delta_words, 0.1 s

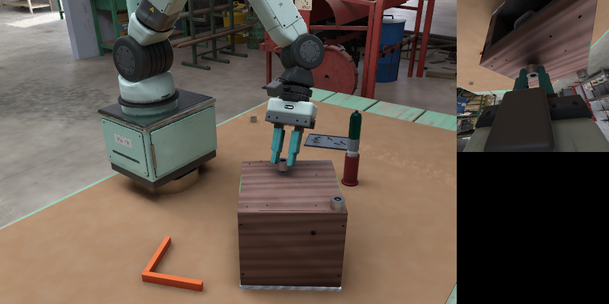R 97 415 785, -21 88 -43, 90 0 -44, 25. Camera 634, -2 45 89, 100 4 0

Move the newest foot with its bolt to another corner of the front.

R right 7 up 23 away 5 ccw 2 close 25
